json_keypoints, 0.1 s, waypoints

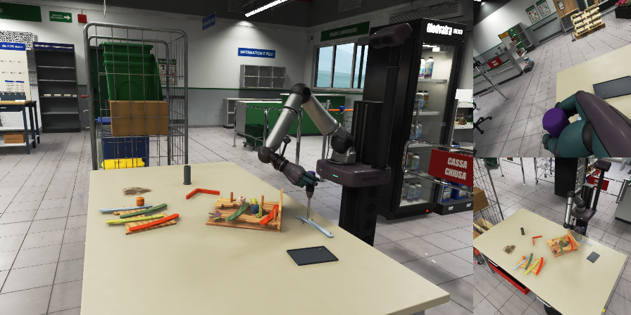R 374 218 186, -86 22 -47, 27 96 -3, 4, tips 15 38 123, 23 56 124, 6 57 124, -10 43 56, -22 42 51. Base. Camera 1203 1310 573, -38 -90 -22, -92 39 3
{"arm": {"points": [476.6, 191.9, 242.0, 370.5, 206.8, 186.5, 376.9, 229.9, 185.7], "thumb": [15.0, 37.9, 123.2], "index": [23.3, 56.5, 124.4], "middle": [5.8, 57.3, 124.2], "ring": [-10.2, 43.2, 55.9], "little": [-21.7, 41.5, 51.1]}, "base": [0.0, 0.0, 0.000]}

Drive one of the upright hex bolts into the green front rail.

{"arm": {"points": [476.2, 192.9, 241.1, 371.1, 209.2, 184.5, 376.4, 228.5, 183.7], "thumb": [16.9, 45.7, 120.8], "index": [23.1, 52.8, 123.4], "middle": [6.1, 52.2, 121.5], "ring": [-9.7, 41.7, 56.2], "little": [-20.9, 40.7, 51.8]}, "base": [0.0, -0.7, 0.000]}
